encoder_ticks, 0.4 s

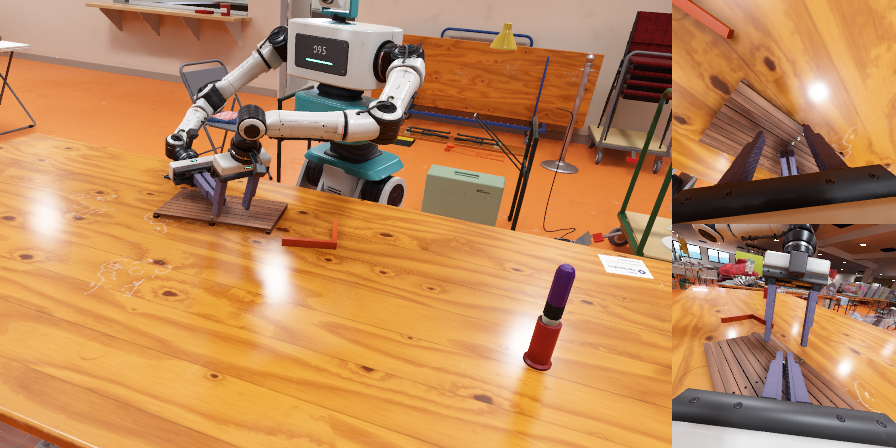R joints 45 31 -65 72 -46 42 -91, 538 18 44, 17 94 -28, 98 -17 0, 6. L joints 70 25 -72 68 -91 81 118, 551 87 50, -6 -37 -93, 99 -17 0, 71. Torso joints 319. Base. Camera 1262 975 570, -71 -55 -44, -64 77 7
2562,2398,1308,2863,1523,2530,1016,6,2846,2338,1226,2820,1016,2965,3392,71,319,0,0,2048

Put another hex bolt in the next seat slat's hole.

2557,2394,1311,2854,1524,2534,1008,0,2846,2338,1226,2820,1016,2965,3392,71,319,0,0,2048
